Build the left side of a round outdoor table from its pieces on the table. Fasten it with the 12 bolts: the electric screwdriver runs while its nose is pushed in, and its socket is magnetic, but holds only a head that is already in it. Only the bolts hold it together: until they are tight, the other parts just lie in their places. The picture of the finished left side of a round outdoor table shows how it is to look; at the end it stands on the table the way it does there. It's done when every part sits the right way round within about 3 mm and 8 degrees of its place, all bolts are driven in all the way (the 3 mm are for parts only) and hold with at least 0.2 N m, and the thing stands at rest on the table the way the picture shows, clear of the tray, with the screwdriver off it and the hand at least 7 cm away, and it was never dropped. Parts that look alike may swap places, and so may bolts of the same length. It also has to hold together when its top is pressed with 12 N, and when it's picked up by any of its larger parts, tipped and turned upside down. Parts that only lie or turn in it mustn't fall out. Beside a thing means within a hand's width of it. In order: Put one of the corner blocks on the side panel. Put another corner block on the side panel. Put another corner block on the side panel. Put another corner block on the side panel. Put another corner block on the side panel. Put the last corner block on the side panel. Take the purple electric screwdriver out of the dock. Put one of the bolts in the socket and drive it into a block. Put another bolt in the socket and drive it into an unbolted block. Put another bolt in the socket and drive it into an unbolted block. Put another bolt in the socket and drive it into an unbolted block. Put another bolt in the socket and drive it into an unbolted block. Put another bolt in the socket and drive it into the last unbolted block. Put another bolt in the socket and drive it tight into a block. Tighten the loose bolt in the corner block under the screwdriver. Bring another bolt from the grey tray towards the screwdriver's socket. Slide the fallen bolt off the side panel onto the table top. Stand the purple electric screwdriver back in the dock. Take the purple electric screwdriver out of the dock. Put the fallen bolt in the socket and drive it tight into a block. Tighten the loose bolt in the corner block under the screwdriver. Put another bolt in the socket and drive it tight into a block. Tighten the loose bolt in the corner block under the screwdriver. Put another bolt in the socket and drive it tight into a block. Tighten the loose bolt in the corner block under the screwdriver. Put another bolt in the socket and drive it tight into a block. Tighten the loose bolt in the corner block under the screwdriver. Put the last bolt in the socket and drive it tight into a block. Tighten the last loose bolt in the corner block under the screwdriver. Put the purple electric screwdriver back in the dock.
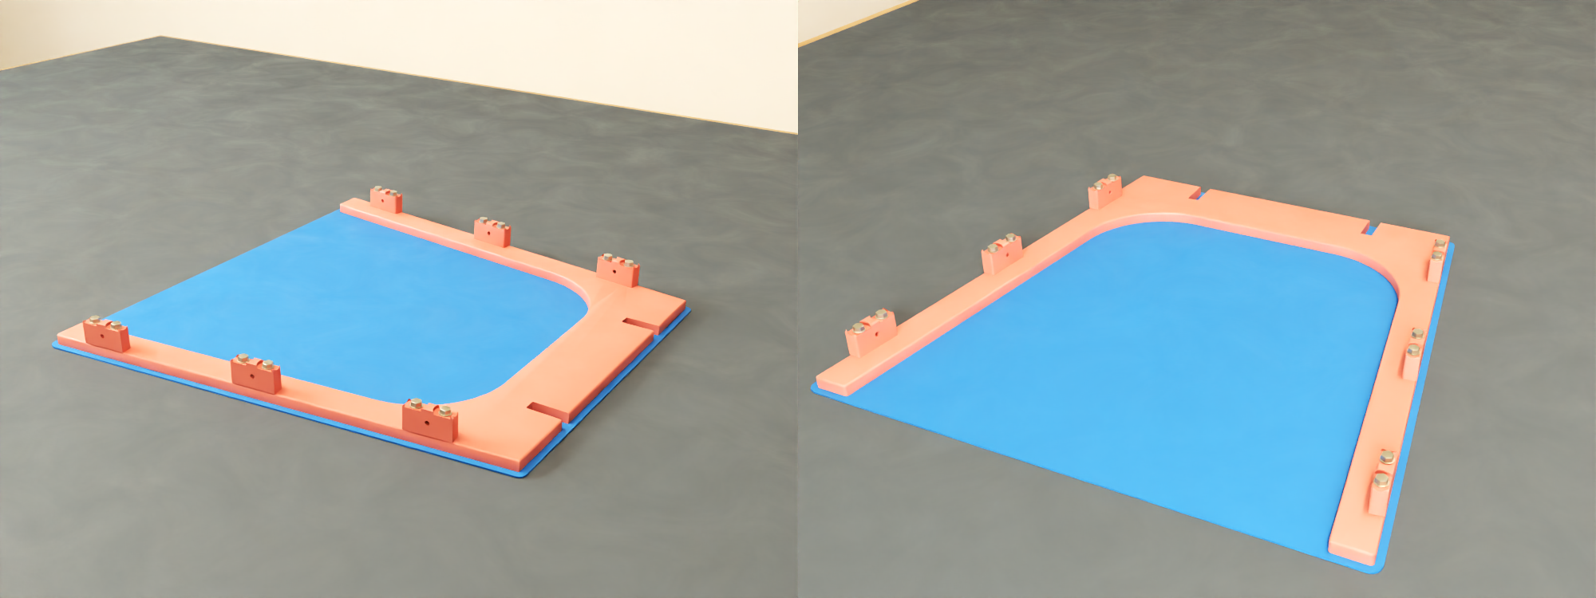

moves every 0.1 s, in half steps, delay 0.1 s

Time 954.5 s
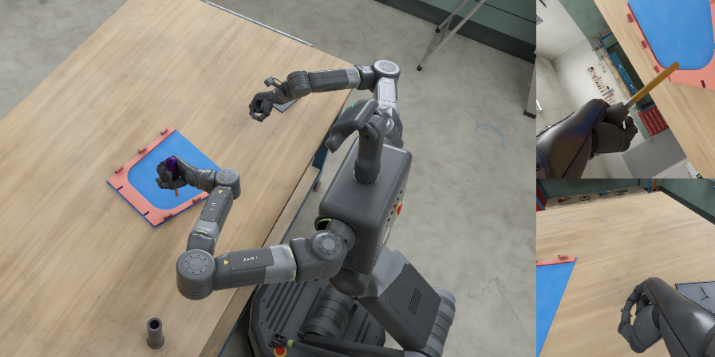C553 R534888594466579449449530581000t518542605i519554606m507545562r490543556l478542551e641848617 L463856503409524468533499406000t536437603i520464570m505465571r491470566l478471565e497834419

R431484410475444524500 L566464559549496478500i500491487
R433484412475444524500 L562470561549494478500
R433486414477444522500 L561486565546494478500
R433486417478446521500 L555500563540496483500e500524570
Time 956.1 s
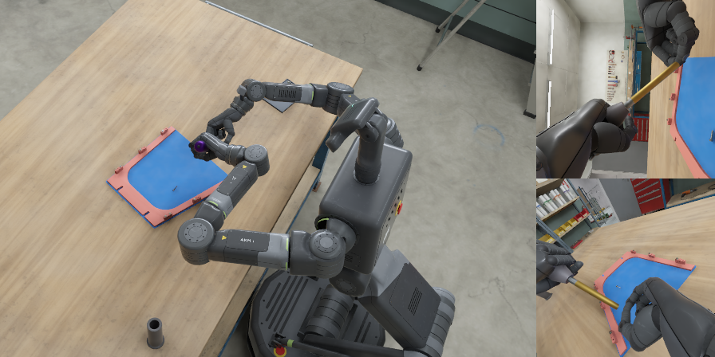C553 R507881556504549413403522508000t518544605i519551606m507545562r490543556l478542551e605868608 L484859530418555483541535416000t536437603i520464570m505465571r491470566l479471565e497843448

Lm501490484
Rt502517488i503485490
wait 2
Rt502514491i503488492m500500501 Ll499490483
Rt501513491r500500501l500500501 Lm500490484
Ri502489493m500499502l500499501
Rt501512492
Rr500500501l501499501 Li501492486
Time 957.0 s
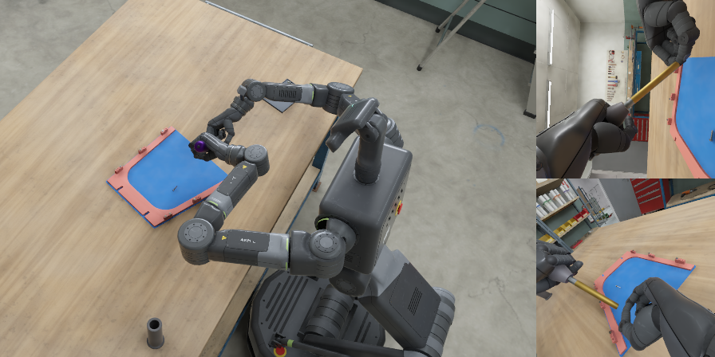C553 R507881556504549413403522508000t518544606i520551607m507544564r490543557l478541552e606868609 L484859530418555483541535416000t536437603i520464570m506465571r491470566l478471565e497843448

Rm500500501
hold
Rt501512492
hold
hold
Ri502490493r500500501
hold
Rm500500501 Li501491487
Ri502489493 Ll500490483
hold
Lm500490484
Ri502490493
Lr499487487
hold
Ll500490482
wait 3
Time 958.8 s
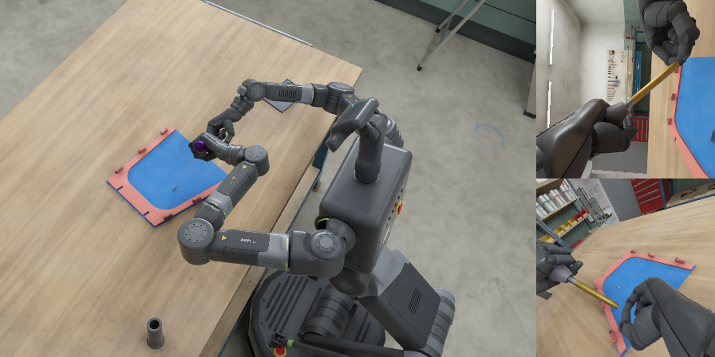C553 R507881556504549413403522508000t518544606i519551607m507544566r490543558l479541553e606868609 L484859530418555483541535416000t536437603i520464571m505465571r491470566l479471565e497843448

hold
hold
Lm500490483r498487487
hold
hold
hold
hold
hold
hold
Ll501489483
hold
hold
hold
Ll500490483
hold
hold
hold
hold
Ll499490483
hold
hold
hold
hold
hold
hold
hold
hold
hold
Ll500489483
hold
hold
hold
hold
hold
Li502491488
hold
hold
hold
Lr499487488
hold
hold
hold
Li501491487
hold
hold
Lr498487487
hold
Ll500490484
hold
hold
hold
hold
hold
hold
hold
hold
hold
Li501492487
hold
hold
hold
hold
hold
hold
Ll499490483
hold
hold
Ll500490483
hold
hold
hold
hold
hold
hold
hold
hold
hold
hold
hold
hold
hold
hold
Li501492486
hold
hold
hold
hold
hold
hold
hold
hold
hold
hold
hold
hold
Ll501490482
Li501491487
hold
hold
hold
hold
Ll500490483
hold
hold
hold
hold
hold
hold
hold
hold
hold
Ll499490483
hold
hold
hold
hold
hold
hold
hold
hold
Li502491487
Ll500489483
hold
hold
hold
hold
hold
hold
Li501491487
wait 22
L501490493
L497482487
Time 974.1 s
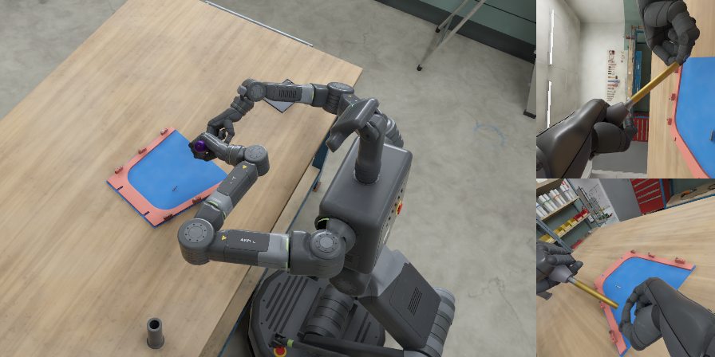C553 R507881556504549413403522508000t518544606i519551607m507544566r490543558l479541553e606868609 L484859530418555483541535416000t536437603i520464570m505465571r491470566l479471565e497843448

L492470475m501490483
L484462459502502501500
R500498503 L474454440503504503500
R498502512503500500500 L464450421503508505500i501491488e499474393
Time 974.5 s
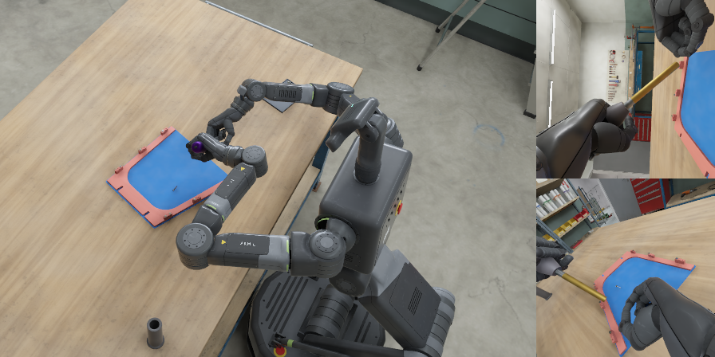C553 R507881556504549413403522508000t518544606i519551607m507544566r490543558l479541553e606868609 L483855525418555483541536416000t536437603i520464570m506465571r491470566l479471565e496841443

R489508507513504500500t501510493i502491494r500499500l500500501 L457450411504510508500
R472516487526510500500t501503496i501498497m500500502r500498503l501499503 L456454408504512508500l500490484
R452524461541516500500t500495499i500505500m500497505r500499504l500499503 L456454408504512508500m500490484e534482363
R436530440551520500500t500492500i499507501m500498505r500500504 L456456408505512509500
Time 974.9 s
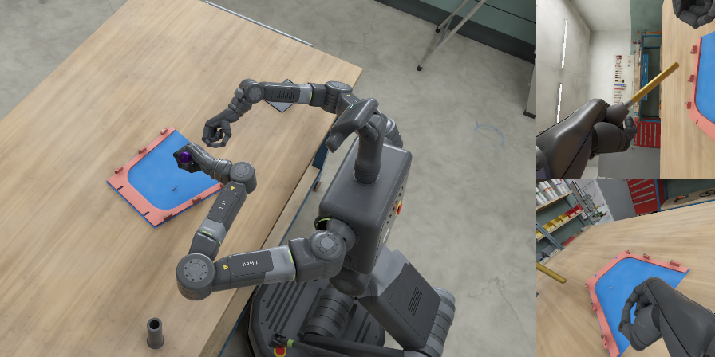C553 R503884556501559419403521515000t518544606i520551606m507544567r490541560l479540554e604867609 L473845508414550491532540414000t536437603i520464571m506466570r491470566l479471565e498837419

R426534429558522501500t499493501m499500506r500500504l500500502 L455454409505512509500
R423538427561524501500i499504501m499501504r500500502 L456458412504512508500
R426536432558524501500r500500502l500500502 L456456412504510508500e575484389
R434530441551520500500r500500502l500500502e398490422 L458456409505510509500i501492487m499489485l500490483
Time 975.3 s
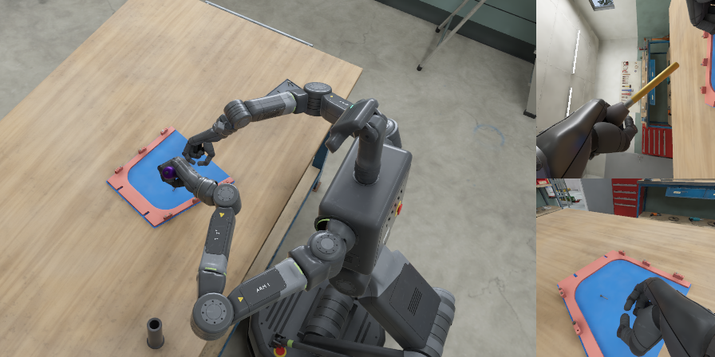C553 R488893544491585448407512535000t518536606i519558608m506543573r490541564l479540557e586863602 L464837490410545499523544413000t536437603i520464571m506466570r491470566l479471565e508835393

R447522451542516503500 L461456414505512509500
R463522462533514501500r500499501l500499502 L465466425505510507500
R475506477523510503500 L470462445503508505500
R487506487514506501500 L480472458502506504500m500489486
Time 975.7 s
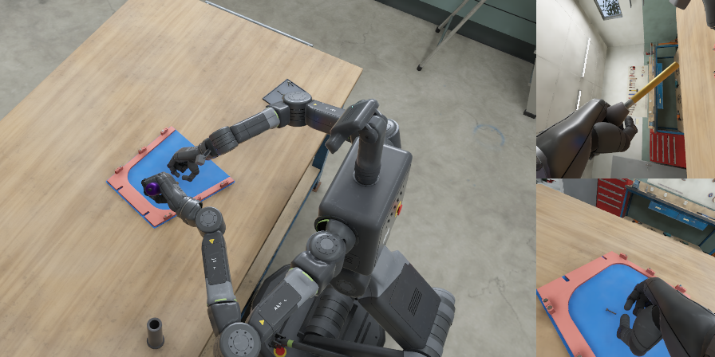C553 R477898536486595473412500547000t517536606i519558608m506543574r490541566l479539559e569862588 L456829474408539507514548413000t536437603i520464571m505466570r491470566l479471565e523833376

R495504493508504499500 L486482470502506504500
R498500496506502499500 L491488480
R500500497 L496492489
L499494494
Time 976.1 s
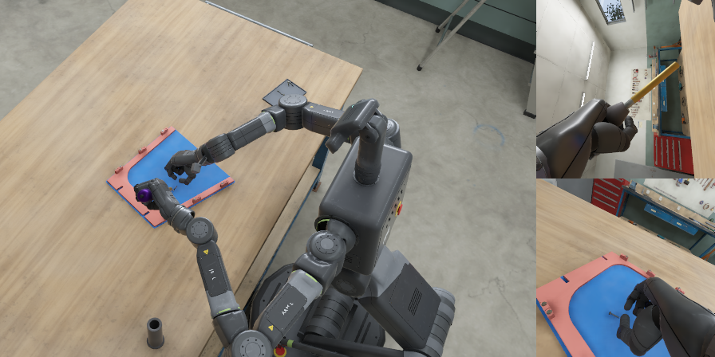C553 R476900535486597479413498548000t517536606i519558608m506543574r490540566l478539560e566861584 L452826468408537510510549413000t536437603i520464571m506466570r491470566l479471565e530832371

R502498501
hold
hold
Lm500489487r499487486
hold
Li501492486
Lm499489487
hold
hold
Lr498487487
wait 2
Ll499490483
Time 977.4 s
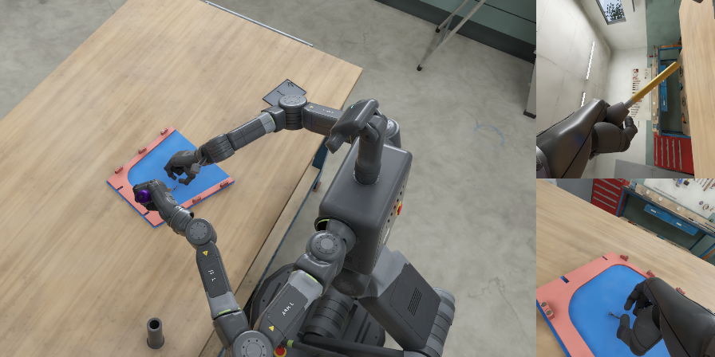C553 R476900535486597479413498548000t517536606i519558608m506543574r490540566l478539560e566861584 L452826468408537510510549413000t536437603i520464570m505466570r491470566l478471565e530832371

Lm500489487
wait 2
R502500501
R498504496500498500500 Li502492486
R496512492
R496516489500496500500 Ll500490482
R498516490
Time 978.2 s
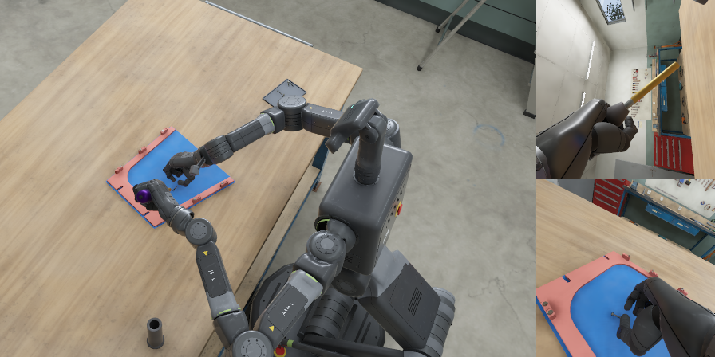C553 R475902534486597479412498548000t517536606i519558608m506543574r490540566l478539560e565862583 L452826468407537510510549413000t536437603i520464570m505466570r491470566l478471565e530832371

R498510493499496502500 Lr499487487
R498506496 Li501492486
hold
R501502498
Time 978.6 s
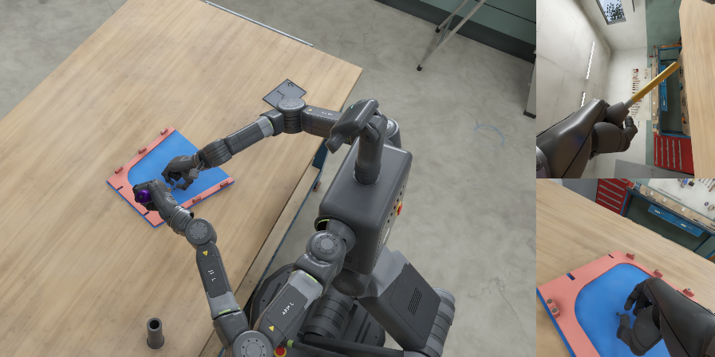C553 R474904532486597479411498546000t517536606i519558608m506543574r490540566l478539560e565863582 L452826468408537510510549413000t536437603i520464570m505466570r491470566l478471565e530832371

R503506500
R503510500e497498497
R502510501 Ll500490482
R502510501
